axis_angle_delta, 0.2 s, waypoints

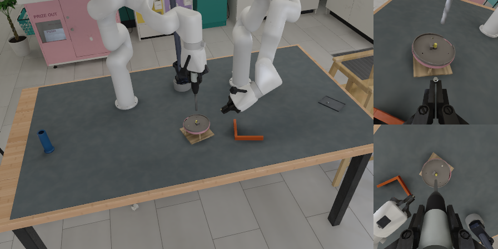R 399 -10 314, 1 0 -100, -63 -78 -1, 34. L 397 136 109, -4 -86 -51, -97 -8 21, 2. Camera 1552 -257 1082, -74 13 -66, 22 97 -6

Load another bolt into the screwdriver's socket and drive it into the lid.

right position: 0.0 0.0 0.1; gripper: 0.0
left position: 0.4 -3.6 0.3; rotation: -0.44 -0.82 -0.37 8.6; gripper: 0.0
